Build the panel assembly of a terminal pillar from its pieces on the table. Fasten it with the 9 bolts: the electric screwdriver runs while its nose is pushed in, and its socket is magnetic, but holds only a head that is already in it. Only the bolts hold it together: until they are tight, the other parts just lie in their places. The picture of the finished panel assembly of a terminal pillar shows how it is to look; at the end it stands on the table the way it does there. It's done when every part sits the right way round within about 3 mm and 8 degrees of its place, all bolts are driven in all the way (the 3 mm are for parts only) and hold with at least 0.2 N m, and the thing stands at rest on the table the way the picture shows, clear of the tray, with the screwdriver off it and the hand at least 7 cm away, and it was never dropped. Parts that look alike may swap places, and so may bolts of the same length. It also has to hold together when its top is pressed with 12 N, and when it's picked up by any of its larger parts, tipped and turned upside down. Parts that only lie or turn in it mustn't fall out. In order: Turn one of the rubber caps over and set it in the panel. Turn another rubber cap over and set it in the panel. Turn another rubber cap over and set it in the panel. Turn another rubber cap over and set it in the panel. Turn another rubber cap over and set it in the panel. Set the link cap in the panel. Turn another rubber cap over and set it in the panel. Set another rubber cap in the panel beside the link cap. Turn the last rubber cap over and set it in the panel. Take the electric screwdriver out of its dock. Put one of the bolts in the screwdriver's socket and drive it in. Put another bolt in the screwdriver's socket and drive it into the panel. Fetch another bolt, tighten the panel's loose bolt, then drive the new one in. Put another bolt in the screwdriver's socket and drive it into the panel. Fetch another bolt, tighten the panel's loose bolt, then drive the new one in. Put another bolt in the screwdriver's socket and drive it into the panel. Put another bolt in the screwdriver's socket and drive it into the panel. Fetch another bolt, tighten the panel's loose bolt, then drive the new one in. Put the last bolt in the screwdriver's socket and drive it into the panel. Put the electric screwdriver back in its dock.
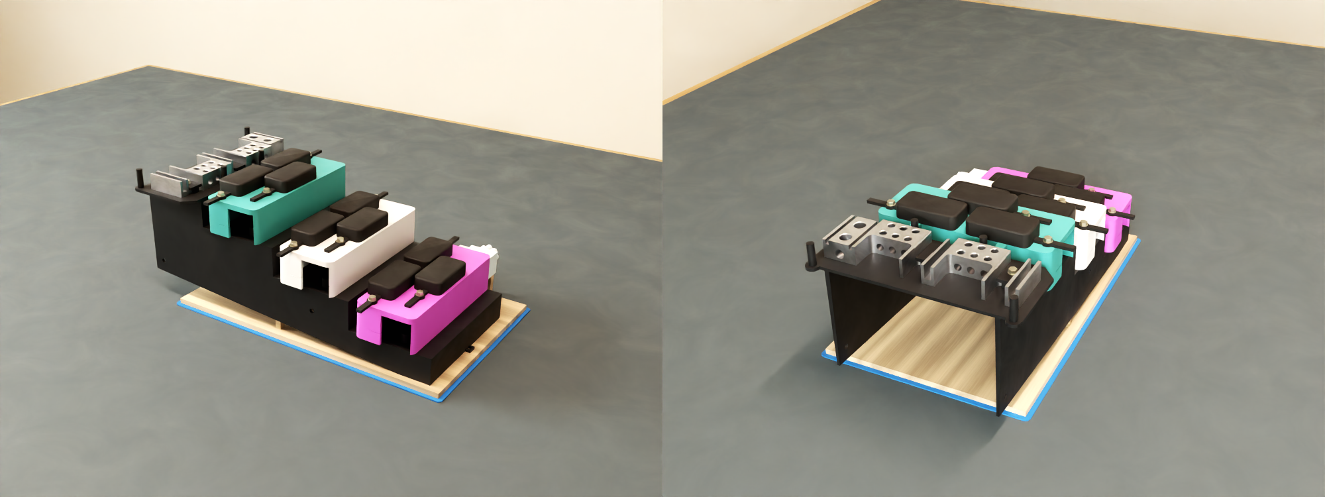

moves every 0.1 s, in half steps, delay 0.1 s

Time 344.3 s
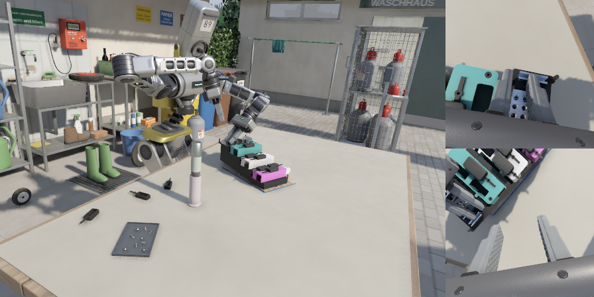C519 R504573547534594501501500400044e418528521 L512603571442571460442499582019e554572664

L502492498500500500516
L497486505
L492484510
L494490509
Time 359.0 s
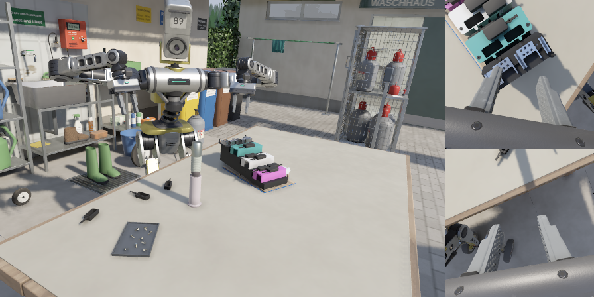C519 R408574549526594478434501425044e331540580 L520574585494594467402501520044e564541664

R494500503 L497500494500502500500 B481502417
B481502417
R496500501500502500500 L498500500 B481501418
B481501418
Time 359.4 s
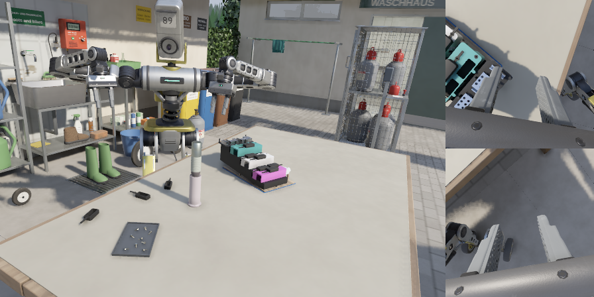C519 R378574569519594472416501445044e311541617 L495574573485594470411500546044e557541638

R502498500 B481501419
R504498497500498500500 L502500502 B481501422
R505500495 L507500503 B482501425
R507500495500498500500 L509500502500498500500 B483501428
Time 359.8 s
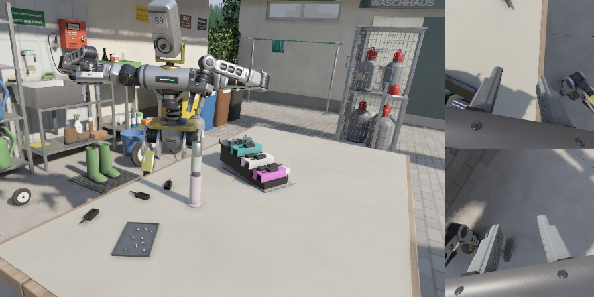C519 R354573593512594468405501467044e302541657 L470574570478594474425500566044e545541617

R509500492 L511500502 B484501431
R511500492500498502500 L513500502500496500500 B485501435
R510500490500496502500 L515500503 B486501439
R510500488500496500500 L517500503500496500500 B487501444
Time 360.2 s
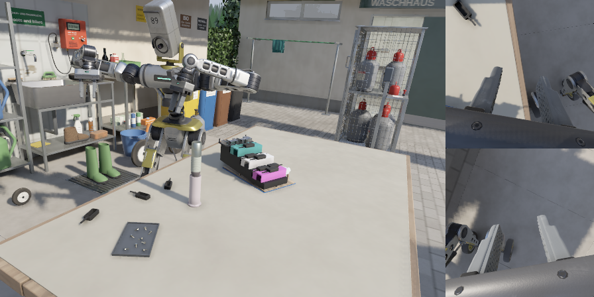C519 R342573616505594467401500486044e302538690 L450574571474594479438500579044e533541602

R510500486500496500500 L516500501500496500500 B488501450
R509500484500494500500 L518500501500496500500 B489500456
R511500484500494500500 L521500502500494500500 B491500462
R511500484500496500500 L521500502500494500500 B493500468
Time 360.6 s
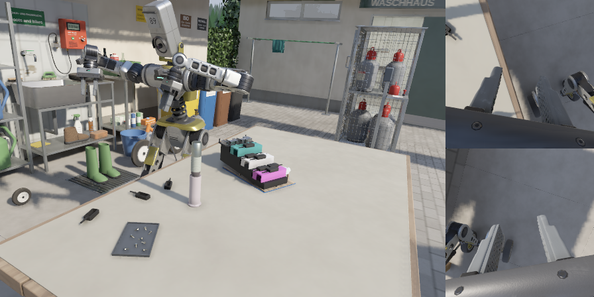C519 R336573632501594467400500497044e306535713 L439574575471594482448500586044e524542595

R513500481500496500500 L522500498500494500500 B494500474
R512500479500494500500 L522500498500494500500 B495500481
R511500480500494500500 L522500500500494500500 B497500488
R510500478500494500500 L524500500500494500500 B499500494
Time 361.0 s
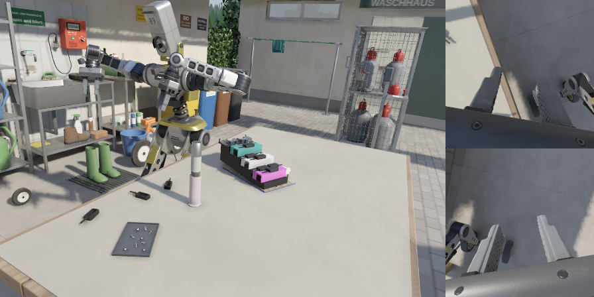C519 R336573637500594467400500501044e310532722 L436574577471594483450501587044e521543593

R512500477500494500500 L524500500500496500500 B504500499
R509500484500494500500 L518500501500496500500 B512500500
R504500489 L510502500 B522500500
R501502494 L504502497 B531500500
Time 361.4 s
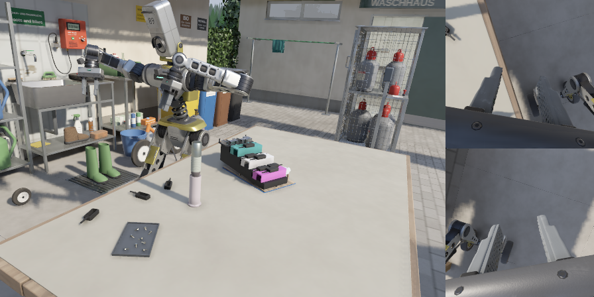C519 R336573631501594466400500497044e309529717 L439573574471594482448501585044e523543593

R499502496 B540500500
B548500500
B555500500
B560500499
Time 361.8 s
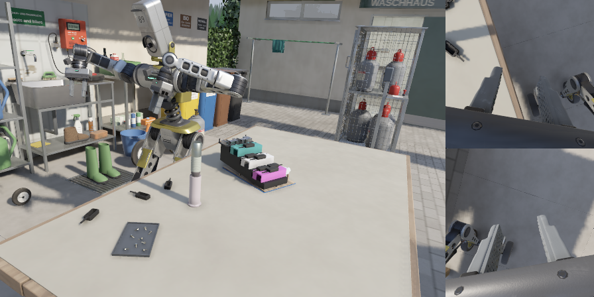C519 R327573614501594466400500497044e301528701 L431574557471594482448501585044e516543579

R500500500 B563500499
B565500500
B567500500
B567500500
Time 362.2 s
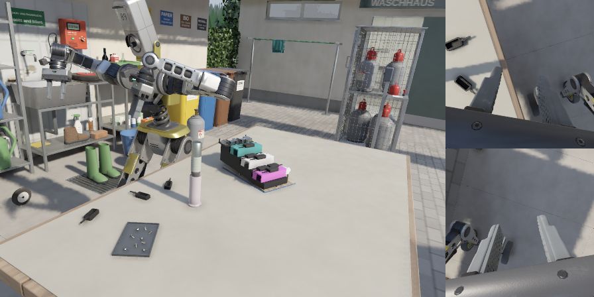C519 R314573589501594466400500497044e288528677 L417574532471594482448501585044e503543554

B564500500
L500500502 B561500500
B556500499
B550500499
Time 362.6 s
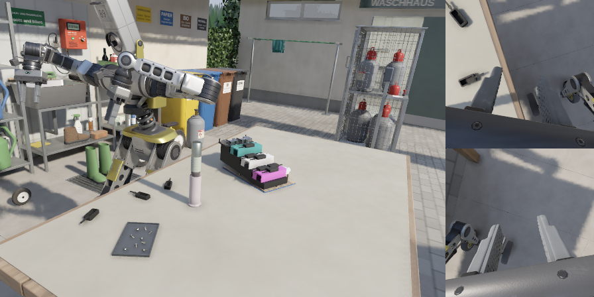C519 R300573564501594467400500497044e274528652 L403574508471594482448501585044e489543529

B543500500
B535500500
B526500500
B516500500
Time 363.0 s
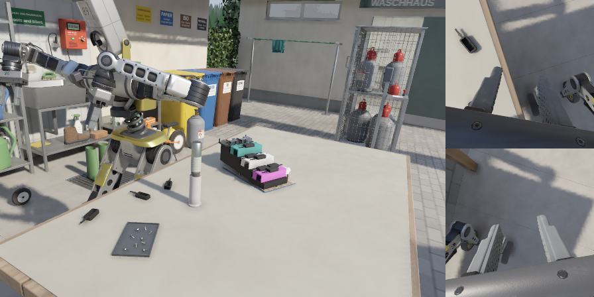C519 R292574548501594467400500497044e265528634 L395574492471594482448500585044e479543511

B507500500
R502500500 L502498502 B502500503
R505500495500498500500 L506498501500498500500 B501500509
R508500488500496500500 L514500499500496500500 B503500516
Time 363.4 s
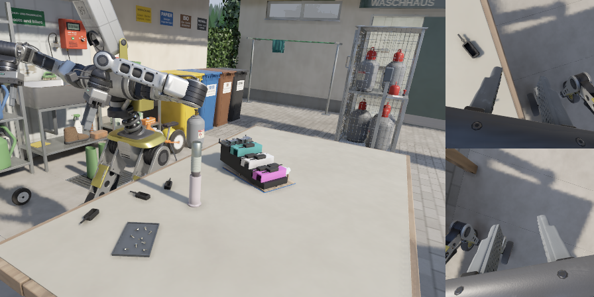C519 R291573545502594466400500496044e263528630 L394574489472594482447501585044e478543508

R511500484500494500500 L520502500500494500500 B506500523
R512500479500494500500 L523502502500494500500 B508500529
R512500479500494500500e507482480 L523500502500494500500 B509501536
R513500481500494500500 L523500504500494500500 B510501542
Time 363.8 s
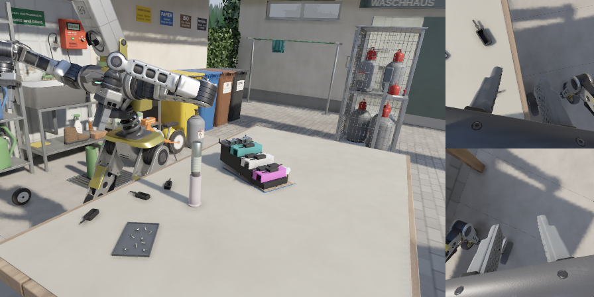C519 R297574531506594467401500484044e261526616 L406574488474594478438501578044e486544515

R515498483500494500500 L523500506500494500500 B512500548
R513500483500496500500 L519500505500494500500 B513500553
R512502486500496500500 L517500505500494500500 B514501558
R514500487498496500500 L520500507500496500500 B515501563
